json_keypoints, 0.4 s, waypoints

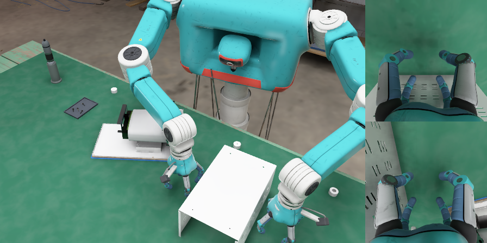R 531 -14 46, 0 6 -100, -80 -60 -4, 69, tips 0 -41 123, 41 0 123, 0 41 123, -41 0 123. L 571 276 46, -1 -5 -100, 80 59 -4, 70, tips 0 42 123, 41 0 123, 0 -41 123, -41 0 123. Base. Camera 1118 229 848, -69 -29 -66, -39 92 0
{"right": {"points": [530.4, -20.3, 166.0, 566.5, 13.1, 47.9, 495.4, -40.4, 44.6], "thumb": [0.0, -41.2, 123.0], "index": [41.2, 0.0, 123.0], "middle": [0.0, 41.2, 123.1], "ring": [-41.2, 0.0, 123.1]}, "left": {"points": [572.6, 281.8, 165.5, 607.2, 302.6, 43.9, 535.0, 249.3, 47.4], "thumb": [0.0, 41.9, 123.1], "index": [41.4, 0.0, 123.1], "middle": [0.0, -41.4, 123.1], "ring": [-41.4, 0.0, 123.1]}, "base": [0.0, 0.0, 0.000]}

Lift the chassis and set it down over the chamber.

{"right": {"points": [529.6, -20.8, 160.5, 566.1, 12.7, 42.5, 494.8, -41.0, 39.0], "thumb": [0.0, -41.4, 123.0], "index": [41.4, 0.0, 122.9], "middle": [0.0, 41.4, 122.9], "ring": [-41.4, 0.0, 122.9]}, "left": {"points": [572.1, 281.4, 160.2, 607.0, 302.3, 38.6, 534.7, 248.9, 42.0], "thumb": [0.0, 41.9, 123.5], "index": [41.5, 0.0, 123.3], "middle": [0.0, -41.5, 123.3], "ring": [-41.5, 0.0, 123.3]}}
